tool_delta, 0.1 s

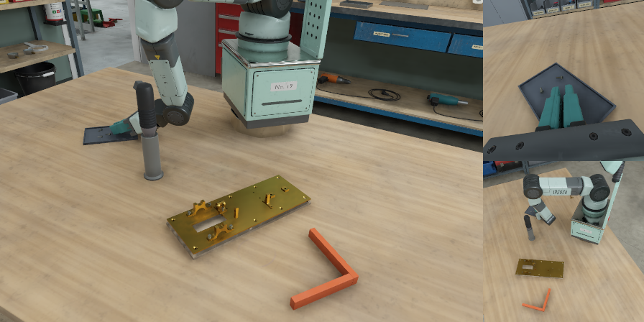R -343 485 931, -86 43 26, 29 0 96, 9. Camera 506, 2 53 85, 100 -4 0

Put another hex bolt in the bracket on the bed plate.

R500500500500500500492
